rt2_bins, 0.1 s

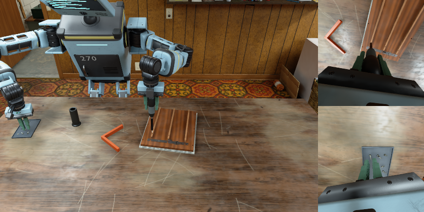R 527 -298 800, 0 1 -100, 30 -95 -1, 11. L 559 341 948, 0 0 -100, 9 100 0, 36. Base. Camera 1488 387 1587, -83 -1 -56, -1 100 0

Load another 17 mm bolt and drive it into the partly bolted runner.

0 128 128 126 128 128 128 230 128 128 127 128 128 128 255 128 128 128
